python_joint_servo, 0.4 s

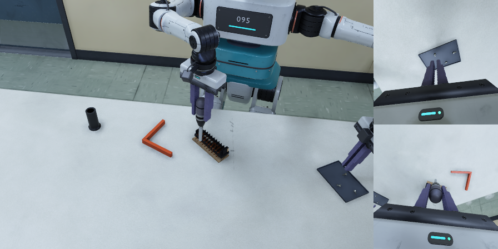R joints 106 2 -87 48 -80 104 -112, 558 -32 244, 0 0 -100, -36 -93 0, 35. L joints 93 80 -99 89 -77 76 125, 453 455 60, 11 -23 -97, 89 46 -1, 8. Torso joints 277. Base. Camera 1307 172 961, -67 -23 -70, -32 95 0
right.servo_j([1.857, 0.036, -1.519, 0.834, -1.392, 1.812, -1.950])
right.gripper.move(0.035)
left.servo_j([1.616, 1.388, -1.724, 1.548, -1.340, 1.318, 2.175])
left.gripper.move(0.008)
torso.move(0.277)
base.move(0.000, 0.000, 0.000)

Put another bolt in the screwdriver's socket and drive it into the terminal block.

right.servo_j([1.858, 0.035, -1.519, 0.833, -1.391, 1.813, -1.950])
right.gripper.move(0.026)
left.servo_j([1.589, 1.388, -1.732, 1.546, -1.339, 1.288, 2.144])
left.gripper.move(0.009)
